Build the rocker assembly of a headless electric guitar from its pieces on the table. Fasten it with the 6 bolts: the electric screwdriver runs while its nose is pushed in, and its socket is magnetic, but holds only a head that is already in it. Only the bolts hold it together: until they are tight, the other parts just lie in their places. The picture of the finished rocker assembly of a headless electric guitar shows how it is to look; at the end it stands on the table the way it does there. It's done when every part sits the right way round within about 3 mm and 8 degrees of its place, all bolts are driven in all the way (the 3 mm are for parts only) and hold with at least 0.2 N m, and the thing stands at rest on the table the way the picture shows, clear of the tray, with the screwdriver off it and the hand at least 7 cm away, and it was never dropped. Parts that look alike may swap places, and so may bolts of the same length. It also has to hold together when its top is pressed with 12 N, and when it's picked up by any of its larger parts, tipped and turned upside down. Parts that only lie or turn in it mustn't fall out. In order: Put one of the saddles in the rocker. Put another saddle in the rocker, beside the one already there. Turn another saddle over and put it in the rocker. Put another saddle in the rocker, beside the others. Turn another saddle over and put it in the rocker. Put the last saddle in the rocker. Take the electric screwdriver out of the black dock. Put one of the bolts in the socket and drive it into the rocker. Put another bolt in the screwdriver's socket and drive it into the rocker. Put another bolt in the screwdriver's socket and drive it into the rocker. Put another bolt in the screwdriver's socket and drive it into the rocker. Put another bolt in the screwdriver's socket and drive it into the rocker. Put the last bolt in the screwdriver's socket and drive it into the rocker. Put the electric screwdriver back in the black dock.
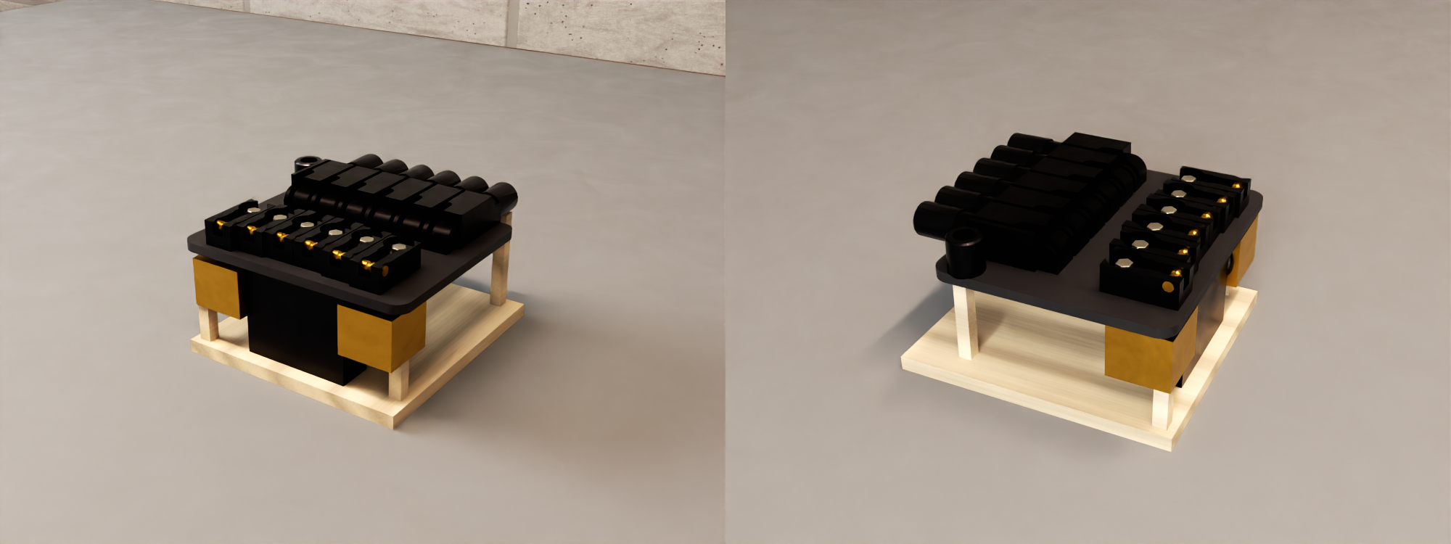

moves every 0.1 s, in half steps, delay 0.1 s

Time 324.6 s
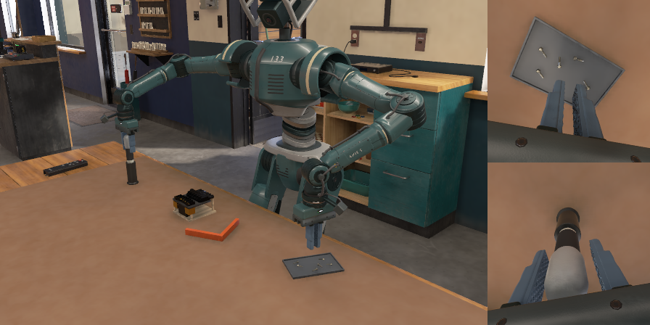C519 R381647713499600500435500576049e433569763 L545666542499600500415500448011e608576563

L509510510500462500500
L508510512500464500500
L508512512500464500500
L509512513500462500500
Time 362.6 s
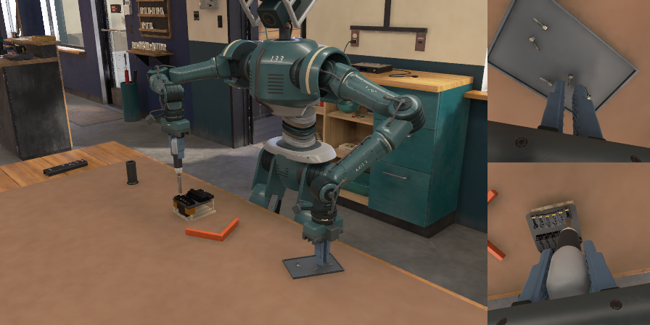C519 R440630639500600500435500576035e418575711 L549677541500600500581500559011e607579563

R503504500
R503508500
R500498500
hold
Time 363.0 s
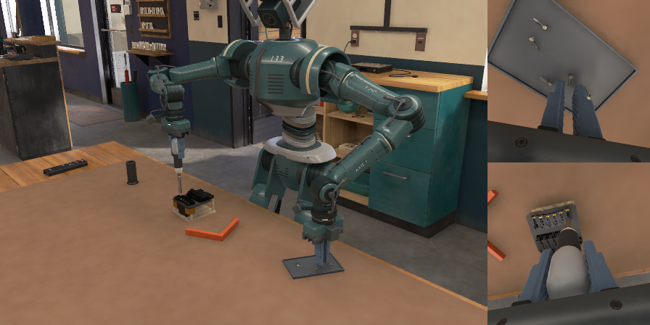C519 R441630639499600500435500576035e418575711 L549677541500600500581500559011e607578563

hold
hold
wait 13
R501498501
hold
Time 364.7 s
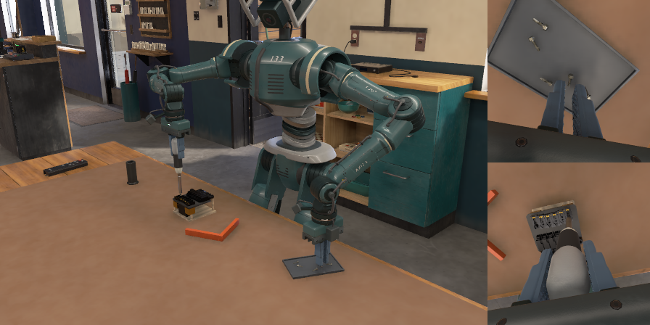C519 R440630639500600500435500576035e418575711 L549677541500600500581500559011e607579563

R501496501
hold
R499498501
R499502501
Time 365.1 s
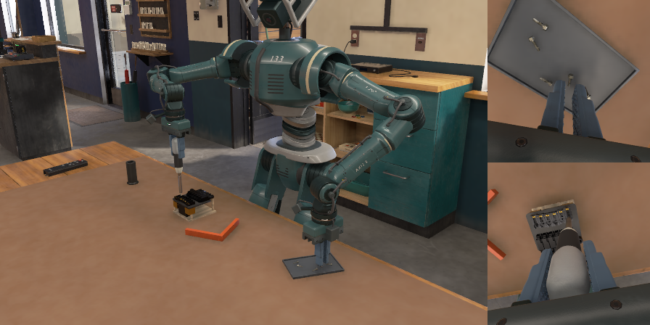C519 R441630639500600500435500576035e418575711 L549677541500600500581500559011e607579563

R499504501
R500506500
R500498500
hold
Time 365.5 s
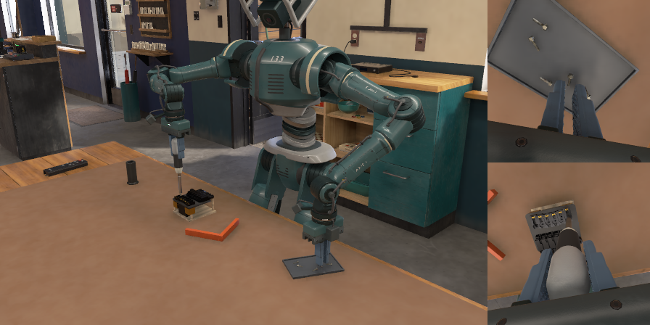C519 R440630640500600500435500576035e418575712 L549677541500600500581500559011e607578563

hold
hold
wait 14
R500496500
R501496499
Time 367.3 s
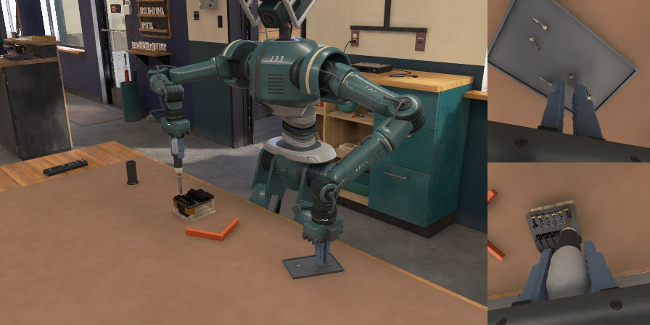C519 R440630640500600500435500576035e418575712 L549677541500600500581500559011e607579563

R501498499
R501502499
R500506500
R500498500
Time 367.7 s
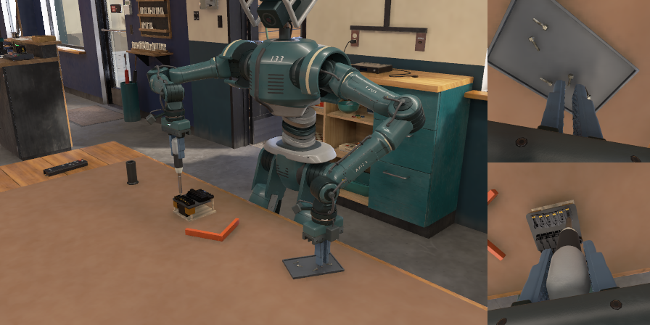C519 R441630639500600500435500576035e418575711 L549677541500600500581500559011e607578563

hold
hold
hold
hold
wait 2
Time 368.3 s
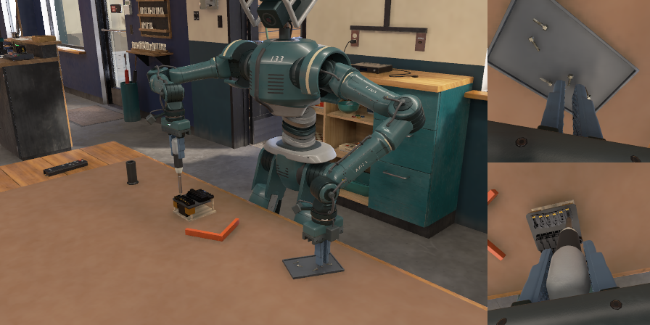C519 R441630639500600500435500576035e418575711 L549677541500600500581500559011e607579563

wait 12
R500496500
hold
hold
R499498499
R499502499
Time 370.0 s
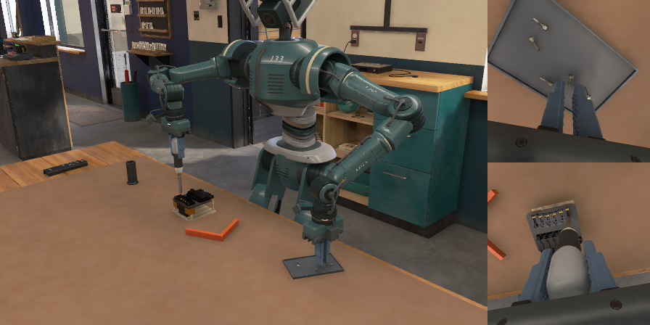C519 R441630639500600500435500576035e418575711 L549677541500600500581500559011e607579563

R500504500
R500508500
R500498500
hold
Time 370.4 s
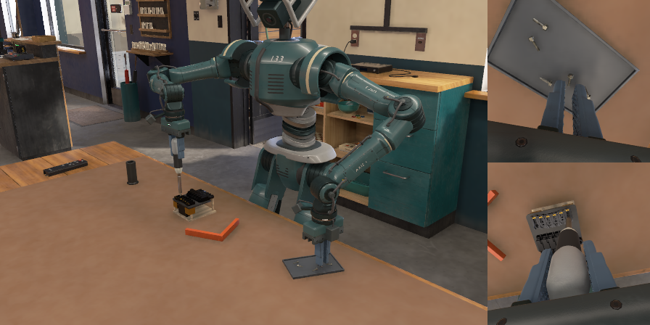C519 R440630639499600500435500576035e418575711 L549677541500600500581500559011e607578563

hold
hold
hold
hold
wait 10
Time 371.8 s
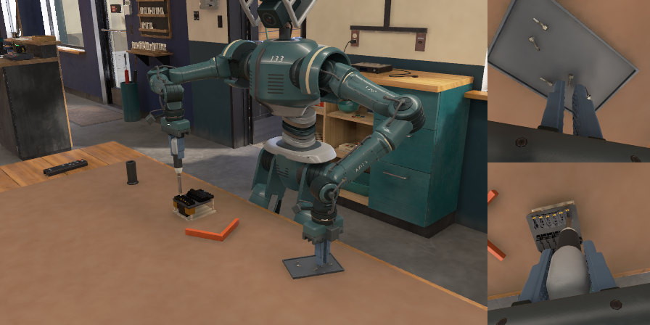C519 R440630639500600500435500576035e418575711 L549677541500600500581500559011e607579563

hold
hold
R499496501
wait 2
R500502500
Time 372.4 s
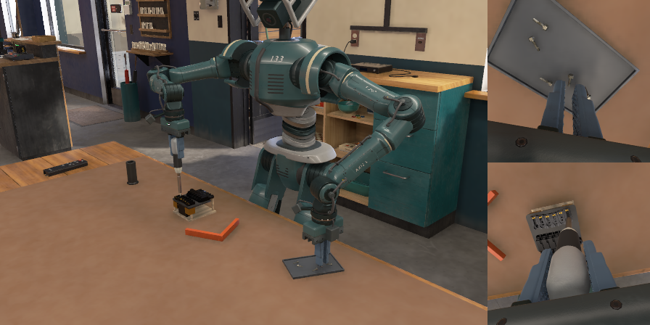C519 R440630639500600500435500576035e418575711 L549677541500600500581500559011e607579563

R500506500
R503508500
R500498500
R500498500
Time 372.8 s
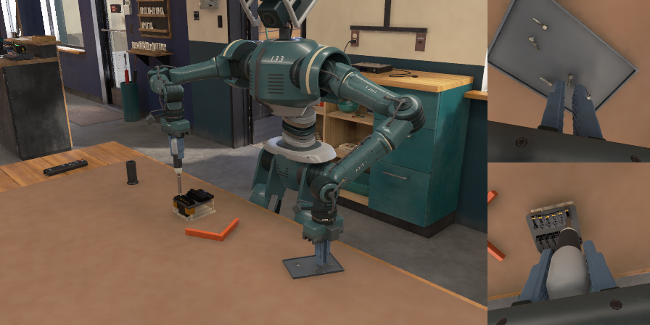C519 R440630639499600500435500576035e418575711 L549677541500600500581500559011e607578563

hold
hold
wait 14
R503498500
R503496500
